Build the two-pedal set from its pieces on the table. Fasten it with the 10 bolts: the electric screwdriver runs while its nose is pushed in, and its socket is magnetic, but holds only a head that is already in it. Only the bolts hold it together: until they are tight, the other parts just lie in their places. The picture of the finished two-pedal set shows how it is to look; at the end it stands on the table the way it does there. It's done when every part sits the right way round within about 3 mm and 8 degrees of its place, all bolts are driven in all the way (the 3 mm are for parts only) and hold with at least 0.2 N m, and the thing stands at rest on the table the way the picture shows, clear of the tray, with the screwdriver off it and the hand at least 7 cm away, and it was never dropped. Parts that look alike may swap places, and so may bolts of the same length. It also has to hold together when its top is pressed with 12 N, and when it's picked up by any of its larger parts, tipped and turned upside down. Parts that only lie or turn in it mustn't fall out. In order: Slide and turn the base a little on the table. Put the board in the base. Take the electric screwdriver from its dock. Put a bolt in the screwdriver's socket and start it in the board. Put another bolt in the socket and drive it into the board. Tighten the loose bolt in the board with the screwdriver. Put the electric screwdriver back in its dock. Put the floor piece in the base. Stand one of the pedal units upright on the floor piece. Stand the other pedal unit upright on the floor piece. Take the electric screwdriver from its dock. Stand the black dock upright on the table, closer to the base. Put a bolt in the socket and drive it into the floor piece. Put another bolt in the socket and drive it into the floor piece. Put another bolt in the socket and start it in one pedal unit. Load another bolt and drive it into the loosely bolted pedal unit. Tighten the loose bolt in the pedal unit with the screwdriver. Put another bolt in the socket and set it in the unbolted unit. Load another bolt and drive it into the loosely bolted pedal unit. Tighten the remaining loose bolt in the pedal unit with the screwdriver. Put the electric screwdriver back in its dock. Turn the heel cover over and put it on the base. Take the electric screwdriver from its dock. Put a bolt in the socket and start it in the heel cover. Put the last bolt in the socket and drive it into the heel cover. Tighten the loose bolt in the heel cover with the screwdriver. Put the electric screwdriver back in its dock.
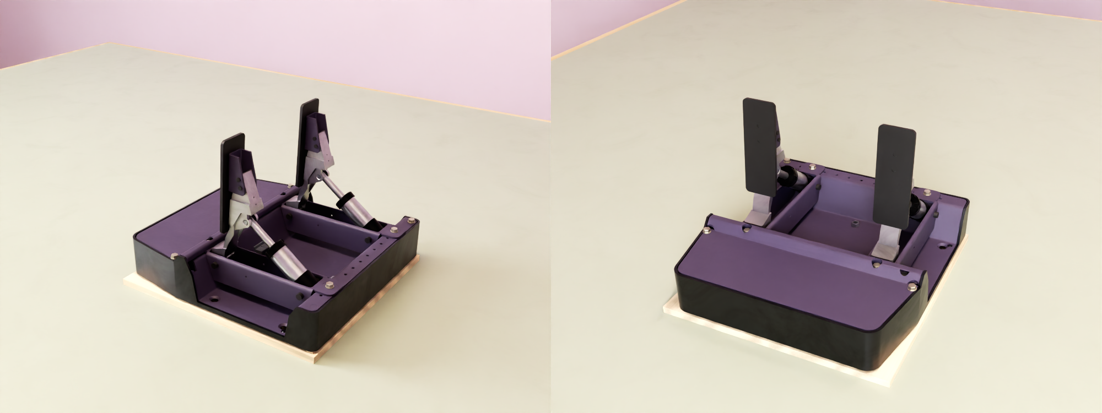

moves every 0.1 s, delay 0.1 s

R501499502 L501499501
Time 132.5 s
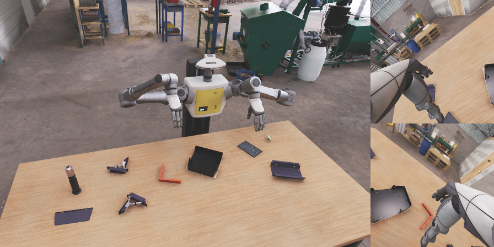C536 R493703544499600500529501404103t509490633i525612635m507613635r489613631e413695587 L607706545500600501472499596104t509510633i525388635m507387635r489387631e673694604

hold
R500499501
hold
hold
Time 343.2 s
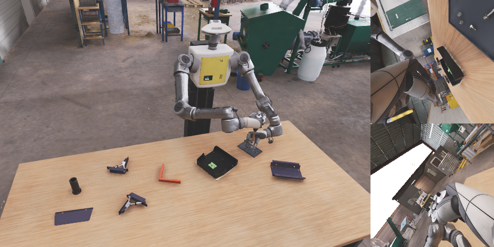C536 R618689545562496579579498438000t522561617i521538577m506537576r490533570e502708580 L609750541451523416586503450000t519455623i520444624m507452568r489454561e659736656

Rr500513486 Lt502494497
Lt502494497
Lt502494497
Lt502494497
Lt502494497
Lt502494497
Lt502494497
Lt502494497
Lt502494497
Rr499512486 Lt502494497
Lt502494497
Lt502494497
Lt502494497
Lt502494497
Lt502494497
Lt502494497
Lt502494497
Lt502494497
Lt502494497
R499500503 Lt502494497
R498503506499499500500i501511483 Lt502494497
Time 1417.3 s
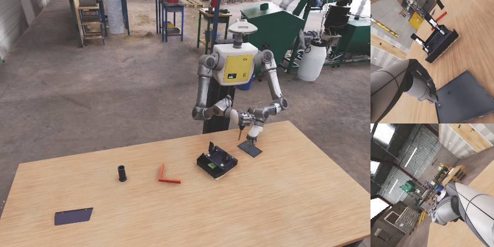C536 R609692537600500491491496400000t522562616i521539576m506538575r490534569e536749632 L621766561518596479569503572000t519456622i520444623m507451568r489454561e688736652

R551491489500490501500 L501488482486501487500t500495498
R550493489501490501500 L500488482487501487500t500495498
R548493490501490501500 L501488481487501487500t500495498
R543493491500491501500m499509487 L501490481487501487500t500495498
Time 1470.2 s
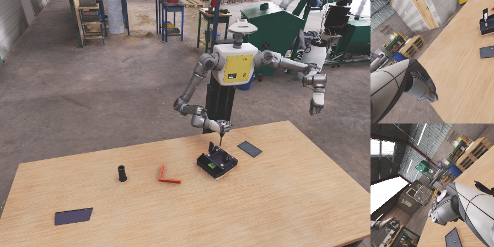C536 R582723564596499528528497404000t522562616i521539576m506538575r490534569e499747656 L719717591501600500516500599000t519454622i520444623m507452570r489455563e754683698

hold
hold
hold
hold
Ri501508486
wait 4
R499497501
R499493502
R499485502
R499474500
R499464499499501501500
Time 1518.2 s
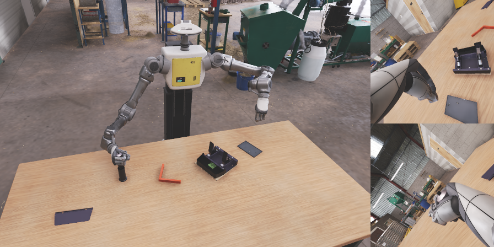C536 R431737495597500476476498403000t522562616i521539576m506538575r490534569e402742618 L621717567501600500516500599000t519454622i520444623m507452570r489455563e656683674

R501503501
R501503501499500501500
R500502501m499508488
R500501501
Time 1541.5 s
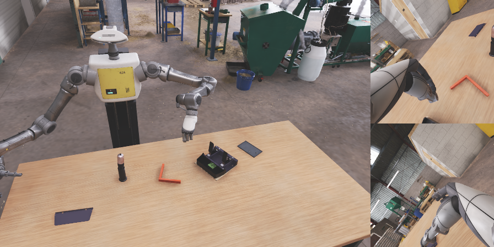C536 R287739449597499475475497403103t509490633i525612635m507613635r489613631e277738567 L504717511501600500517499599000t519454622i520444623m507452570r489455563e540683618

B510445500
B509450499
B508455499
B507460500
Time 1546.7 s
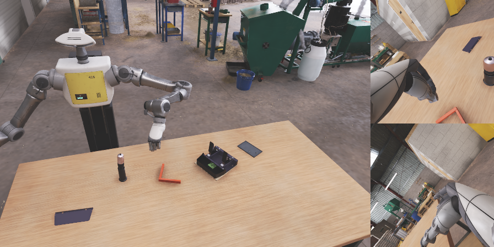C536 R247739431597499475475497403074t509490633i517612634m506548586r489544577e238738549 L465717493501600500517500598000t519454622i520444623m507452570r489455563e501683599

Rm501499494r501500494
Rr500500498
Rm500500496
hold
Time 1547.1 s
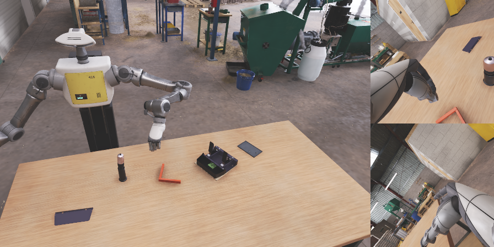C536 R247739431597499475475497403074t509490633i516612634m507547581r489544571e238738549 L465717493501600500517500598000t519454622i520444623m507452570r489455563e501683599

R503499501500500501500
R509500502499499503500
R518502504499499506500t501506501i500492502
R529504506498498509500t502509501i500488502
R539505507497497513500t502511501i500487501
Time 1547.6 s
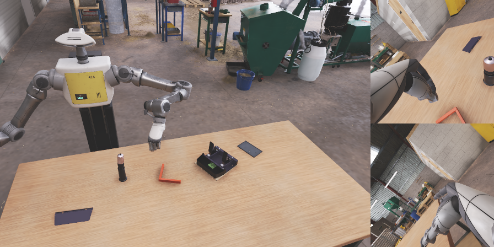C536 R253740432597505476476495403068t509493634i516608635m507547580r489544571e239740552 L465717493501600500517499598000t519454622i520444623m507452570r489455563e501683599

R547507507497497516500t502510500i500489499
R550509508497497517500t502510498i500491496
R551509509497497518500t502510495i500491493
R551508509497497518500t502509492i499491490
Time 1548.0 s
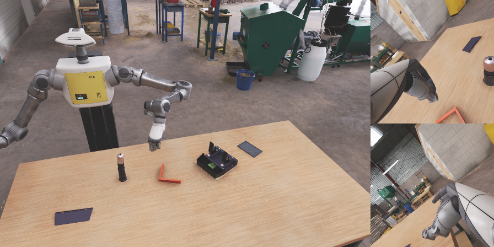C536 R270744433595523479481488402048t511506634i517593634m507547580r489544571e241742555 L465717493501600500517499598000t519454622i520444623m507452570r489455563e501683599

R552509510497497518500t502509491i500491492
R553510510497497517500t502509493i501491495
R554509510497497517500t502510496i501490499
R554508509498498518500i501490500
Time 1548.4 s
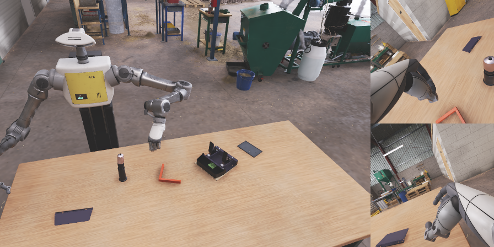C536 R294750437585549482491480402027t515520623i517579624m507547580r489544571e245746557 L465717493501600500517499598000t519454622i520444623m507452570r489455563e501683599

R553507508498498518500t501505499i501490500
R553507508498498518500t500504500i501489500e538514491
R554509508498498518500t501504500i501495500
R555510509498498518500t501506501i501495500
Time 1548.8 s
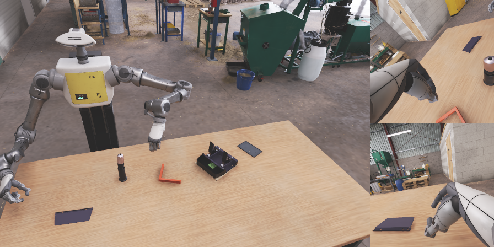C536 R316754439570569484500477403013t516527622i518566624m507547580r489544571e260751553 L465717493501600500517499598000t519454622i520444623m507452570r489455563e501683599

R556511509498499518500t501508500
R554509509498499518500i500499499
R553508509498499518500t500504499i500495498m500500499r500500499
R553509510499499518500t500507497i501491496m500500497r500500497
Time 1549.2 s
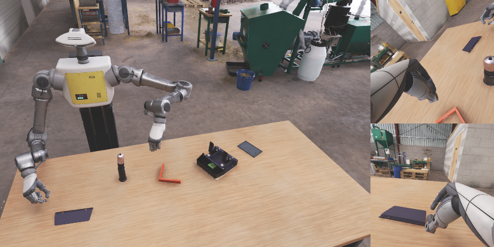C536 R337759442553583484507477403005t517534622i519564624m507547580r489544571e274754550 L465717493501600500517499598000t519454622i520444623m507452570r489455563e501683599

R553510510499499518500t501511496i503486494m500500496r500500497e538495482
R554510510499499519500t501511496i502490495m500500496r500500497e525488472
R554510509499499518500t500506498i501496498m500500497r500500497e523483467
R550512508499500517500t499497502i498510504m500500505r500500503e524481466
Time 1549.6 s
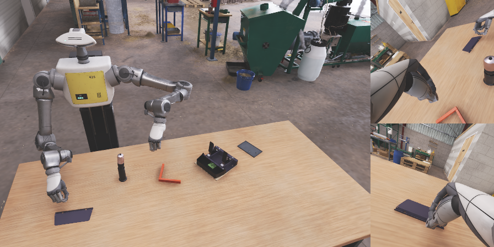C536 R359764445529594484514479403000t518542619i521553619m507547576r489544568e288752542 L465717493501600500517500598000t519454622i520444623m507452570r489455563e501683599

R546514508499500515500m500499504e525479467
R536516506499500512500t499497502r500500504e521480472
R524518503500500508500i499502501m500501501e515484479
R513517501500500504500e509490487
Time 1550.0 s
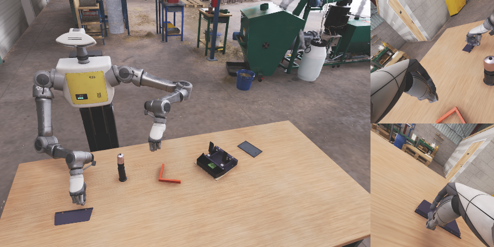C536 R378770447507598483518482403000t518539621i519563623m507546579r489543571e298744528 L465717493501600500517500598000t519454622i520444623m507452570r489455563e501683599

R504513500
R499507501500499500500
hold
hold
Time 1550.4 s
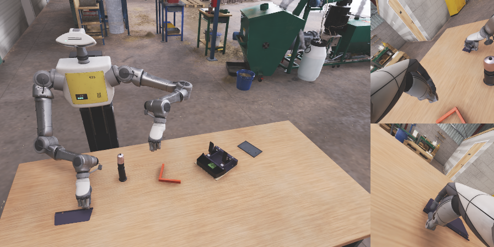C536 R381776447502599483519483403000t518539622i519563624m507547580r489543571e299742526 L465717493501600500518500598000t519454622i520444623m507452570r489455563e501683599

hold
hold
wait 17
R498500500
R496501499
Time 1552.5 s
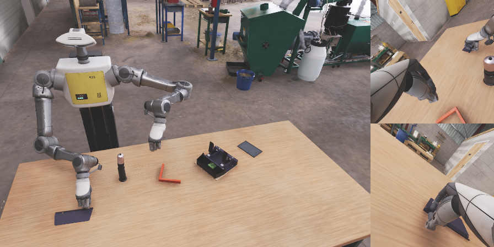C536 R381777447503599483519483403000t518539622i519563624m507547580r489543571e299742526 L465717493501600500517500598000t519454622i520444623m507452570r489455563e501683599

R495501499
R495500499
hold
hold
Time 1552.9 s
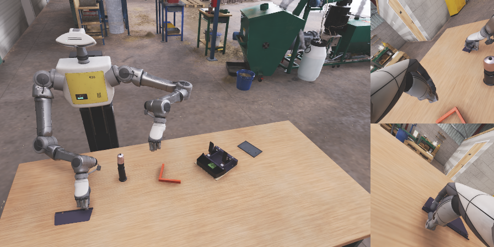C536 R379777446503599483519483403000t518539622i519563624m507547580r489543571e298742526 L465717493501600500517500598000t519454622i520444623m507452570r489455563e501683599

hold
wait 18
R499500501499500499500
R499502501
R499504501
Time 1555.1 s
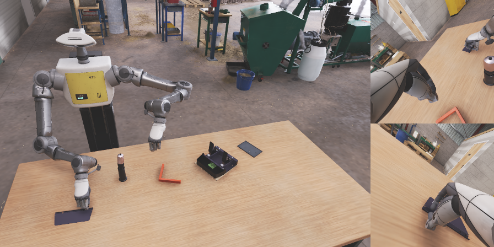C536 R380777446503598482519482403000t518539622i519563624m507547580r489543571e298742526 L465717493501600500517500598000t519454622i520444623m507452570r489455563e501683599

R499504500
R499503500
hold
R499499501
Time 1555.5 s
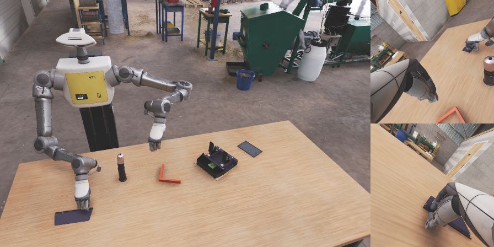C536 R380779446503598482519482403000t518539622i519563624m507547580r489543571e298743527 L465717493501600500517500598000t519454622i520444623m507452570r489455563e501683599

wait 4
R499500501
R499502501
R499503501
R499504500
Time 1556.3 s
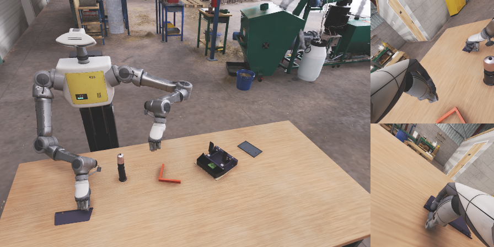C536 R380780446503598482519482404000t518539622i519563624m507547580r489543571e298743527 L465717493501600500517500598000t519454622i520444623m507452570r489455563e501683599

R499505501
hold
Rt500502501i500498501
Rt501503501i500502501
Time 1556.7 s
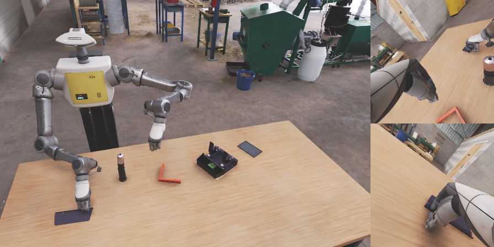C536 R380781446504598482519481404000t518539622i519562623m507547580r489543571e298743527 L465717493501600500518500598000t519454622i520444623m507452570r489455563e501683599

Rt501504501
Rt501505500
Rt501505500
Rt500503498i500497499r500500499
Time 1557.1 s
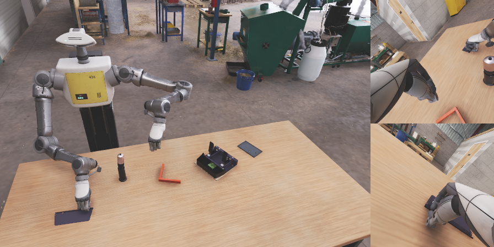C536 R380781446504598482519482404000t519544622i519562622m507547580r489543571e298743527 L465717493501600500518500598000t519454622i520444623m507452570r489455563e501683599

R498504500t500502498m500500498r500500498
Rt500502499i500496500m500500497r500500497
R498504501m500500497
Rr500501498
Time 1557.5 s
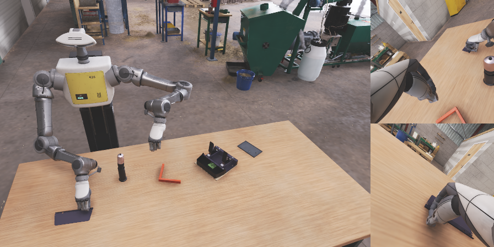C536 R380781446504598482519481404000t519546621i519560622m507547578r489544569e298743527 L465717493501600500517500598000t519454622i520444623m507452570r489455563e501683599

R498505501
Rt500502499
Rt500502499
Rt500502499
Rt500502499
Rt500502499
Rt500502499
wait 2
Rt500501500
hold
Re541523548
Rt500502499
R497506504t500503499i500498500
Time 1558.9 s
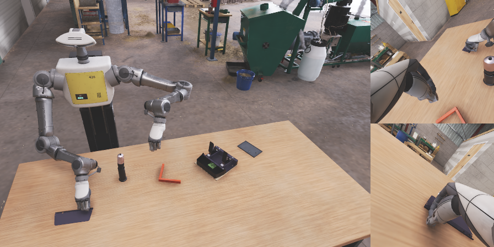C536 R380781445504598482520481404000t519546622i519559622m507547576r489545567e304747533 L465717493501600500517499598000t519454622i520444623m507452570r489455563e501683599

hold
R498500499500500500500t500502499
Rt500502499
Rt500502499
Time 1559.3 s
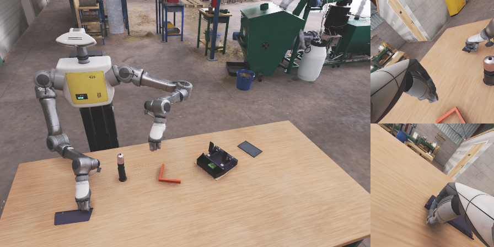C536 R380781446504598482519481404000t519547621i519560622m507547576r489545567e309749539 L465717493501600500518500598000t519454622i520444623m507452570r489455563e501683599

Ri501497499
hold
hold
Ri500497499
L499499501
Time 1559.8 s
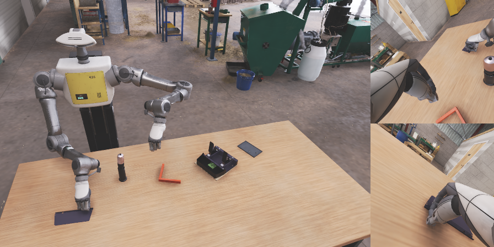C536 R380780445504598482519481404000t519546621i520559622m507547576r489545567e309749538 L465717493501600500517500598000t519454622i520444623m507452570r489455563e501683599

R499499501
R499498501e497498495
R497497503500498500500
R494496505500495500500
R491496510500491499500t500503499i501496499
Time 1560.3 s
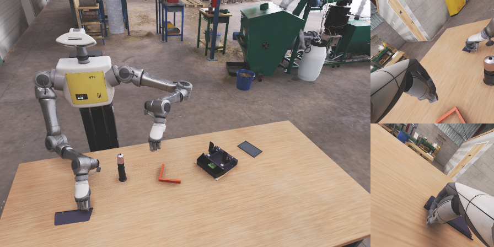C536 R379780446504598482521482404000t519546621i519560623m507547576r489545567e307749538 L465717493500600500517500598000t519454622i520444623m507452570r489455563e501683599

R488497515500487500500t500503499i500497499m500500499
R485499518500484500500t500504499i500496499e465503500
R484499518501482500500t500505498i500495498r500500499
R482500516501481499500t500506498i501494498m500500499
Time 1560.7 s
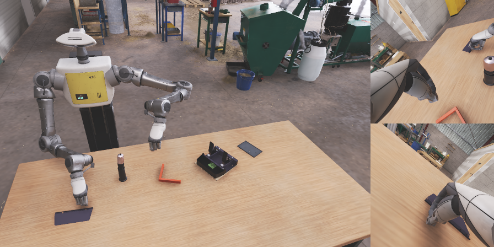C536 R374779453508598483542481411000t519547622i519559623m507547575r489545567e292751539 L465717493500600500518500598000t519454622i520444623m507452570r489455563e501683599

R481499515501481499500t500507498i501493497r500500499
R480499514501482500500t500508497m500500499r500500499
R480498513500482500500t501509497i502492496m500500499r500500499
R478499512501481500500t501510496i502491495r500500499
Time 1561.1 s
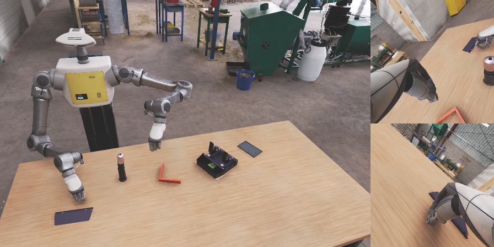C536 R368779459511598486562482424000t519547622i519558623m507547574r489545566e280749538 L465717493500600500518500598000t519454622i520444623m507452570r489455563e501683599

R477499510501481499500t501510496i502490495m500500499r500500499
R476499508501481499500t501511495i502489494m500500499
R476500507501482499500t501512495i502488494m500500498r500501499
R476499505501482500500t501512494i501487493r500501499
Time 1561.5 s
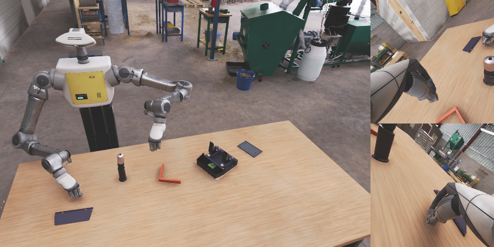C536 R359779463515598489580481443000t519548622i521559623m507547573r489545565e262743534 L465717493500600500518500598000t519454622i520444623m507452570r489455563e501683599

R476498504501481500500t501513494r500500499
R476498503501481500500t501513493i502486492m500501499r500500499
R476499501501481499500t501514493i503485492r500500499
R475500499501482499500t501515493i502484491m500501499
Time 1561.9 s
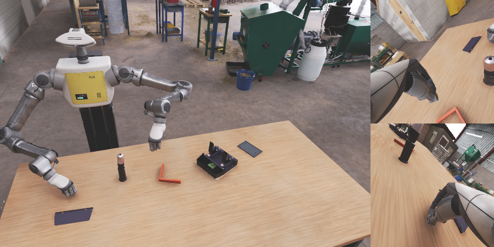C536 R350779465517598493592482466000t519548621i522558623m507548571r489545564e248730527 L465717493501600500517500598000t519454622i520444623m507452570r489455563e501683599

R475499497501482500500t501515493m500500499r500500499
R475498495501482500500t502516492i502483490r500501499
R475498494501482500500t502517491m500500499r500501499
R476498493501482500500t502518491i503482489m500500499r500501499
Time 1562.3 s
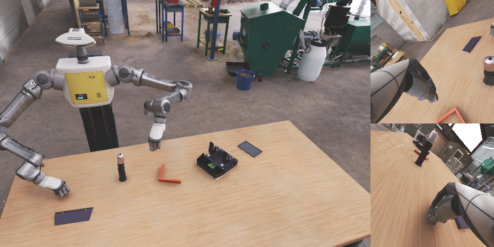C536 R338779464518598499598482494000t519548621i519558623m507548570r489546562e240713519 L465717493501600500517500598000t519454622i520444623m507452570r489455563e501683599

R478497492501481500500t502519491m500500499r500500499
R479498490501481500500t502519490i504481488m500500499r500500499
R480498489501481500500t502519490m500501499r500500499
R480498487500481500500t502519490m500501499
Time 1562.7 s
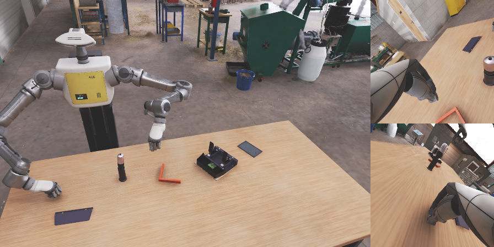C536 R329779461518598504596481520000t519548621i520558623m507548569r489546561e243710514 L465717493501600500517500598000t519454622i520444623m507452570r489455563e501683599

R480498486500481501500t502519490
R481499485501482501500t502519490
R483499485501483501500t502519490
R486499486500485501500t502519490
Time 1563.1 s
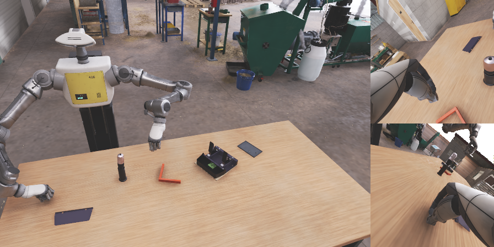C536 R322779455517598508589481541000t519548621i520558623m507549568r489546561e249709510 L465717493501600500517500598000t519454622i520444623m507452570r489455563e501683599

R490498490500489501500t502519490r500500499
R495498495500493501500t502519490
Rt502519490
R499499500t502519490
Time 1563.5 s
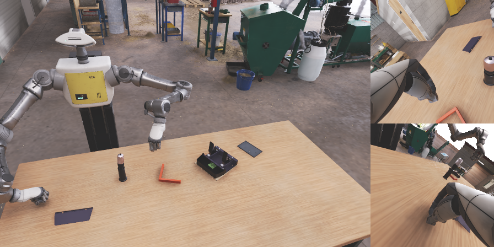C536 R318779452515598510582482554000t519548621i520558623m507549568r489546560e257707504 L465717493501600500517500598000t519454622i520444623m507452570r489455563e501683600

R499499500500500500500t502519490
R500499501t502519490
Rt502519490
Rt502519490
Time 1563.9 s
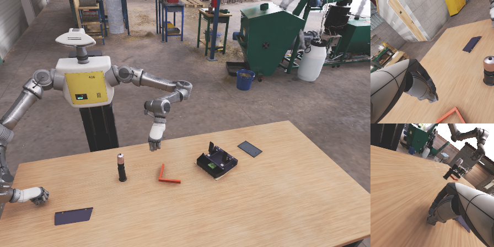C536 R318779452515598510582482554000t519548621i520558623m507549568r489546560e258707504 L465717493501600500517500598000t519454622i520444623m507452570r489455563e501683600

Rt502519490
Rt501514493i503485491m500499501r500500502
Rt499500498i500498497m499499505r500499506
Rt498486501i499510500m500497507r500498508
Rt497484501i498513501m500499509r500499506
Rr500499505
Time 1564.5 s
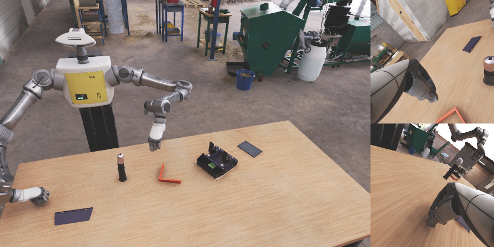C536 R318779452515598510582482554000t518541622i519563622m507546574r489545567e258707504 L465717493501600500517500598000t519454622i520444623m507452570r489455563e501683600

Rm499501504r500499504
hold
Rt500499500
Rm500500501
hold
R499498501
R499496501
